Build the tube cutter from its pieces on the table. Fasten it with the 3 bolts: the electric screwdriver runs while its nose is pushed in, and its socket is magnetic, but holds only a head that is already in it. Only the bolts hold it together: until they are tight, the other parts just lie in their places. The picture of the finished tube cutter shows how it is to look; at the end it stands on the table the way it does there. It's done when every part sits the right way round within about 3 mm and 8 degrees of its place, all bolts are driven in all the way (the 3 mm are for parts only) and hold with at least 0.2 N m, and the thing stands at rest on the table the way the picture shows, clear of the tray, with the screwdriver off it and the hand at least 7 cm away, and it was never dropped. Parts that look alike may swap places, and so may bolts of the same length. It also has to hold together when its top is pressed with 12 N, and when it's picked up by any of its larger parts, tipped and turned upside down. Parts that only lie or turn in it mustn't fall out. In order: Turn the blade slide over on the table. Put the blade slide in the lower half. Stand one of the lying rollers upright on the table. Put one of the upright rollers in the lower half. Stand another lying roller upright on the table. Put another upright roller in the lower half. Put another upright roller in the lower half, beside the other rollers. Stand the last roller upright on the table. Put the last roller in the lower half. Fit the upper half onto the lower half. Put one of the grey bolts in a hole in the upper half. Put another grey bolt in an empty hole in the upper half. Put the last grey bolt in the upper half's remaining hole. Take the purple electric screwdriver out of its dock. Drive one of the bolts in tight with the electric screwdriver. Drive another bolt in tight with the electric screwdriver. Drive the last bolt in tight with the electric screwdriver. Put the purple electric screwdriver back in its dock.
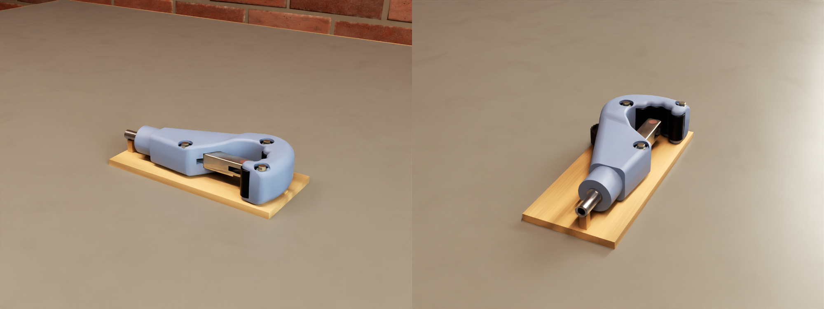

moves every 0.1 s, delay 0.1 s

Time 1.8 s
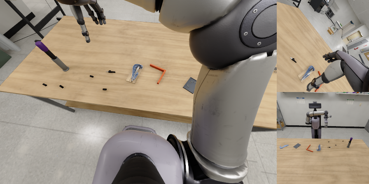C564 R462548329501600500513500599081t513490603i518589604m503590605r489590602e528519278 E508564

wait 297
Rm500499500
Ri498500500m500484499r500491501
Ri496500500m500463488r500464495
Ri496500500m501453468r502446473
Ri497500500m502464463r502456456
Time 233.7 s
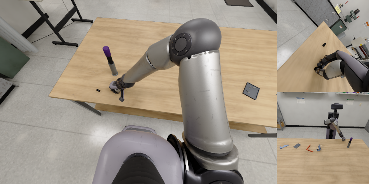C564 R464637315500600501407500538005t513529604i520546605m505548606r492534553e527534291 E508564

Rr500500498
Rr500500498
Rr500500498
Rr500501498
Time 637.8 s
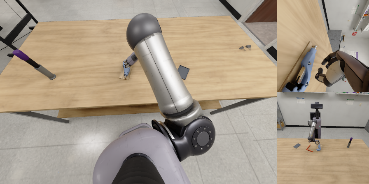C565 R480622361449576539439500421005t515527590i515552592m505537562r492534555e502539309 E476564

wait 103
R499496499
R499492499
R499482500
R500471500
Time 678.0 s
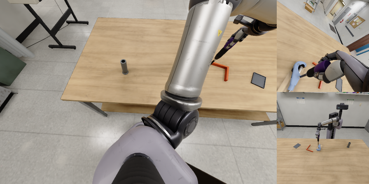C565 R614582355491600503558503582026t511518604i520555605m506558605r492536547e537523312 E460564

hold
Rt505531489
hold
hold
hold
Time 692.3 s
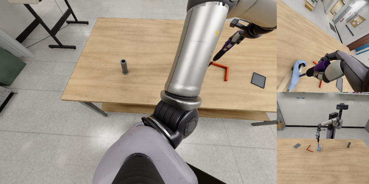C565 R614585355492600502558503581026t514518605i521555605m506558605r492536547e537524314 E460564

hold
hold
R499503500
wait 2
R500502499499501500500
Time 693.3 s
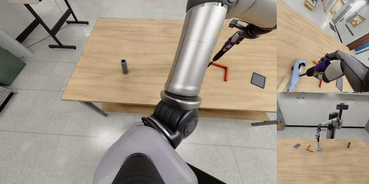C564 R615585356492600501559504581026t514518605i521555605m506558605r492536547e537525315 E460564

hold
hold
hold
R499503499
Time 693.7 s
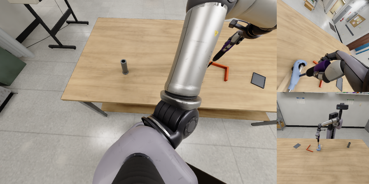C564 R615586356492600501559504581026t514518605i521555605m506558605r492536547e537525315 E460564

hold
hold
R499503499500501500500
hold
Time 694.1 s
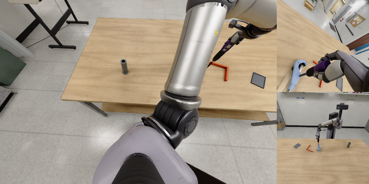C564 R614586356492600502559504581026t514518605i521555605m506558605r492536547e537525315 E460564

hold
hold
hold
hold
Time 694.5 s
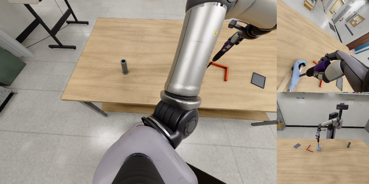C564 R614586356492600502559503580026t514518605i521555605m506558605r492536547e537525315 E460564

hold
hold
hold
R500503500
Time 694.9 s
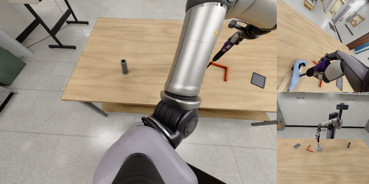C564 R614586356492600502559503580026t514518605i521555605m506558605r492536547e537525315 E460564

hold
hold
hold
R499502499500501500500
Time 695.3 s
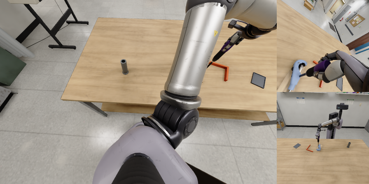C564 R614586356492600502559503580026t514518605i521555605m506558605r492536547e537525315 E460564

hold
R499503499
R500503499
hold
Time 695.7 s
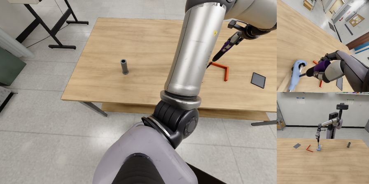C564 R614586356492600502560503580026t514518605i521555605m506558605r492536547e537525315 E460564

R500502499
hold
hold
R499503499
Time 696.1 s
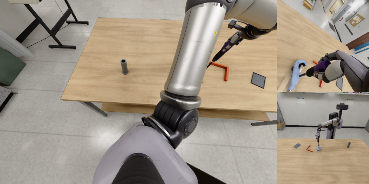C564 R614586356492600502560503580026t514518605i521555605m506558605r492536547e537525315 E460564

hold
hold
R500502500500501500500
hold
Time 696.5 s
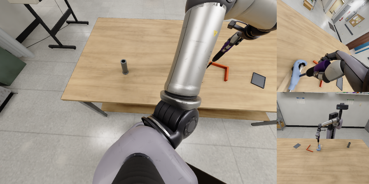C564 R614586356492600502560503580026t514518605i521555605m506558605r492536547e537525315 E460564

hold
R499503499
hold
hold
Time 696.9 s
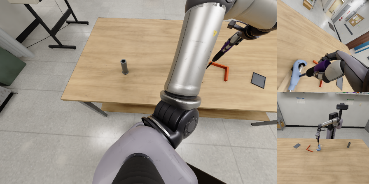C564 R614586356492600502561503579026t514518605i521555605m506558605r492536547e537525315 E460564

hold
hold
hold
hold
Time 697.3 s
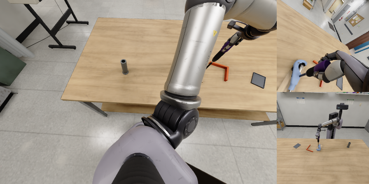C564 R614587356492600502561503579026t514518605i521555605m506558605r492536547e536525315 E460564

R500503499499501500500
hold
hold
R499502500
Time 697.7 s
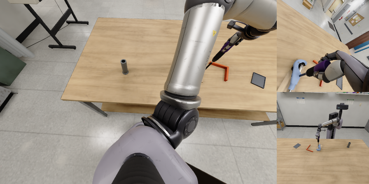C564 R615587356492600502561503579026t514518605i521555605m506558605r492536547e536525315 E460564

hold
hold
R499503499
hold
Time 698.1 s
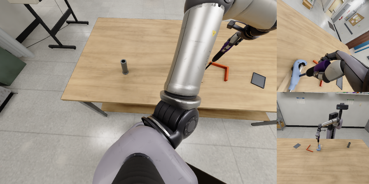C564 R614587356492600502561504579026t514518605i521555605m506558605r492536547e536525315 E460564

hold
hold
hold
hold
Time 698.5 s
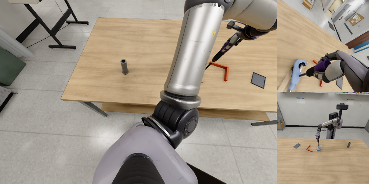C564 R614587356492600502561503579026t514518605i521555605m506558605r492536547e536525315 E460564

hold
hold
hold
hold
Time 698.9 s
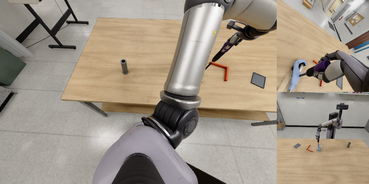C564 R614587356492600502561503579026t514518605i521555605m506558605r492536547e536525315 E460564

hold
R500502499500501500500
hold
hold
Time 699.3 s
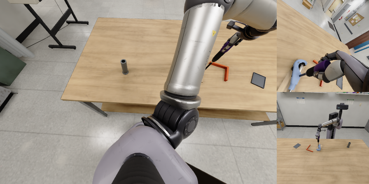C564 R614587355492600502562503579026t514518605i521555605m506558605r492536547e536525315 E460564

hold
R499503500
hold
hold
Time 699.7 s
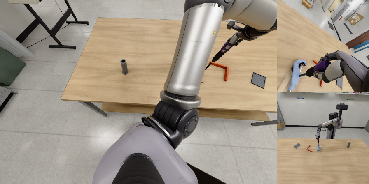C564 R614587356492600502562503578026t514518605i521555605m506558605r492536547e536525315 E460564

hold
hold
hold
hold
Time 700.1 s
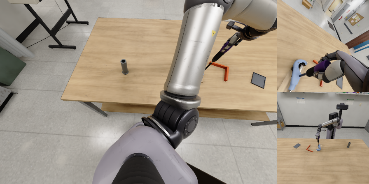C564 R614587356492600502561504579026t507517604i521553605m507558605r492537547e536525315 E460564

R500499500500500500500t510533489i497489496
R500499500t513533489
Rt509533488i497487495
hold
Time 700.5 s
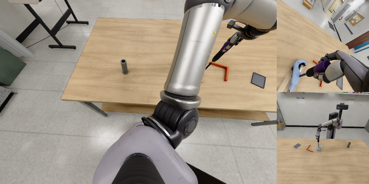C564 R614587356492600502561504579027t513517605i520555605m506557605r492536547e536525315 E460564

hold
Rt505532488
hold
hold
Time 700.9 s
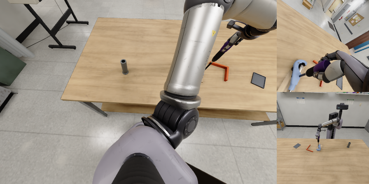C564 R614587356492600502561503579027t514517605i520555605m506558605r492536547e536525315 E460564

hold
hold
hold
hold
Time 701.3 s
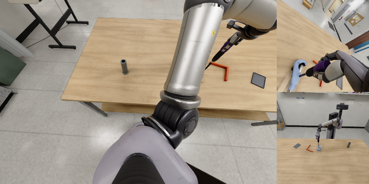C564 R614587356492600502561503579027t514517605i520555605m506558605r492536547e536525315 E460564

hold
hold
hold
hold
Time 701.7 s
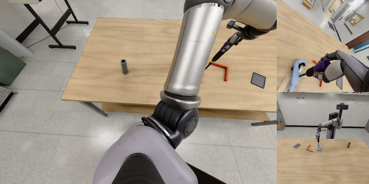C564 R614587356492600502561503579027t514517605i520555605m506558605r492536547e536525315 E460564

hold
hold
hold
hold
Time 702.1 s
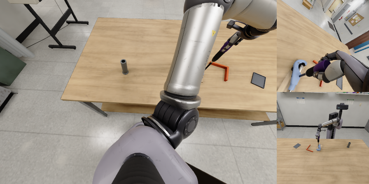C564 R614587356492600502561503579027t514517605i520555605m506558605r492536547e536525315 E460564

hold
hold
Rt504532489
hold
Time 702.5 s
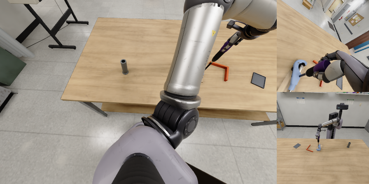C564 R614587356492600502561503579027t514517605i520555605m506558605r492536547e536525315 E460564

hold
hold
Rt503532488
hold
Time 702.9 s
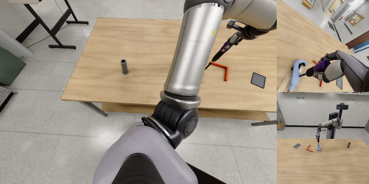C564 R614587356492600502561503579027t514517605i520555605m506558605r492536547e536525315 E460564

hold
Rm499485494
hold
hold
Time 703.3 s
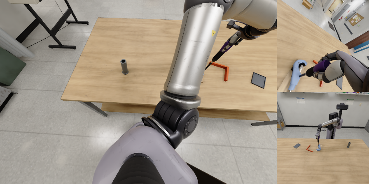C564 R614587356492600502561503579027t513517605i520555605m505558605r492536547e536525315 E460564

hold
hold
hold
hold
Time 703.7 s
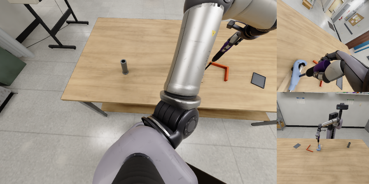C564 R614587356492600502561503579027t513517605i520555605m505558605r492536547e536525315 E460564

hold
hold
hold
hold
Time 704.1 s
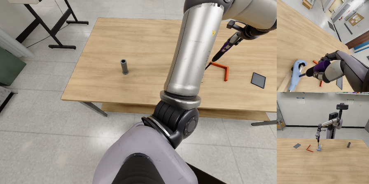C564 R614587356492600502561503579027t513517605i520555605m505558605r492536547e536525315 E460564

hold
hold
hold
R499500499
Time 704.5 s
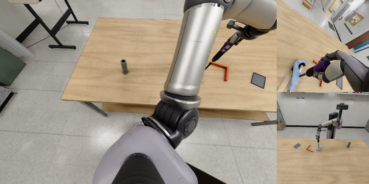C564 R614587356492600502561503579027t513517605i520555605m505558605r492536547e536525315 E460564

R499498499
R499496499
R499492500
R499487500
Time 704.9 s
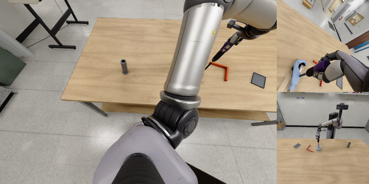C565 R614586355492600502561504579027t513517605i520555605m505558605r492536547e535525315 E460564

R499482499
R498481500
R498482503
R497484510
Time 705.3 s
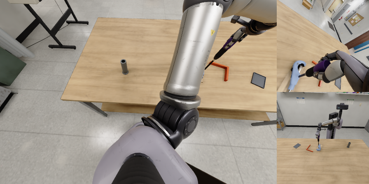C565 R614580356492600502561504579027t513518605i520555605m505558605r492536547e535525315 E460564

R494489517500499500500
R491494524500498500500
R490499530500497500500
R491502530
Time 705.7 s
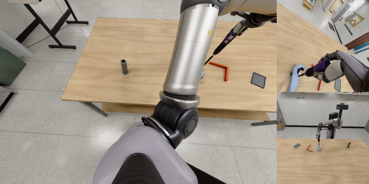C565 R611578365492600501560504580027t513518605i520555605m505558605r492536547e534527317 E460564

R492504526501498500500
R493504518
R495504510
R497502504500499500500
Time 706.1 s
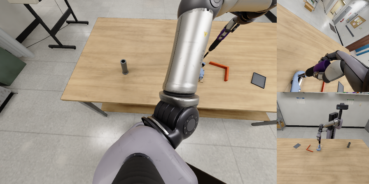C565 R609580371492600502559503581026t513518605i520555605m505558605r492536547e534530319 E460564

hold
hold
hold
hold
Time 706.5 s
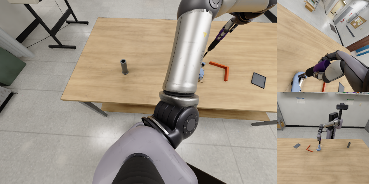C565 R609581372492600501558504581026t513518605i520555605m505558605r492536547e534530319 E460564

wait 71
R500499499501500498500
R500501498501500497500
R500503498
R499504499
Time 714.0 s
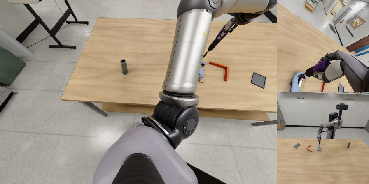C565 R610581372494600502558502581026t513518605i520555605m505558605r492536547e534530319 E460564

R500503499e502499499
R500503499
R499501499
R498501499
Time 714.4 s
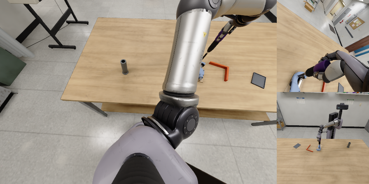C565 R610583372494600502558502581026t513518605i520555605m505558605r492536547e534530319 E460564

R499500499
R499500499
hold
R499500499
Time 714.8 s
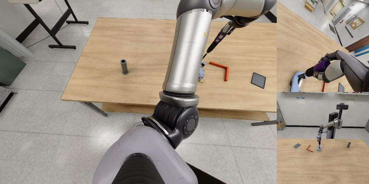C565 R610584372494600502558502581026t513518605i520555605m505558605r492536547e534530319 E460564

R499501499
hold
R499501498
R499498499
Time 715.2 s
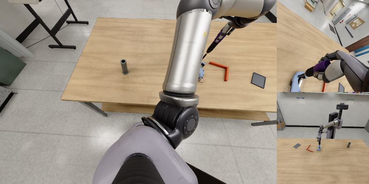C565 R610584372494600502558501581026t513518605i520555605m505558605r492536547e534530319 E460564

hold
hold
hold
hold
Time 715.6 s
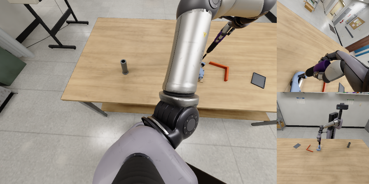C565 R610584372494600502558502581026t513518605i520555605m505558605r492536547e534530319 E460564

hold
hold
hold
hold
hold
Rt503531489
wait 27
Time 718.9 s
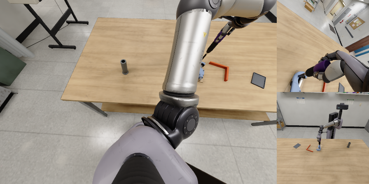C565 R610584372494600502558502581026t513518605i520555605m505558605r492536547e534530319 E460564

hold
hold
Rm499484493
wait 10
R499500499
R499503499
R499505499m500485493
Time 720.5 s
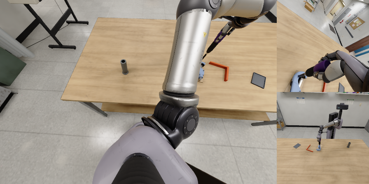C565 R610584372494600502558501581026t513518605i520555605m505558605r492536547e534530319 E460564

R500505499
hold
hold
R499503499500501500500t502531489
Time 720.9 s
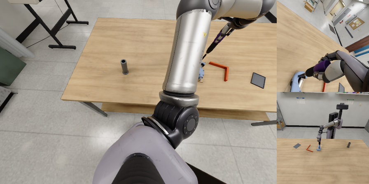C564 R610585372495600502558501582026t513518605i520555605m505557605r492536547e534530320 E460564

R499503499
hold
hold
R500504499
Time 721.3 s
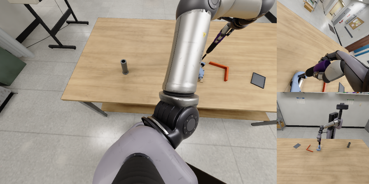C564 R610585372495600503559501581026t513518605i520555605m505557605r492536547e534530320 E460564

hold
hold
hold
hold
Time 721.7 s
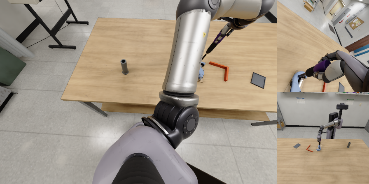C564 R610585372495600503558501581026t513518605i520555605m505557605r492536546e534531320 E460564

hold
hold
hold
R499504499499501500500
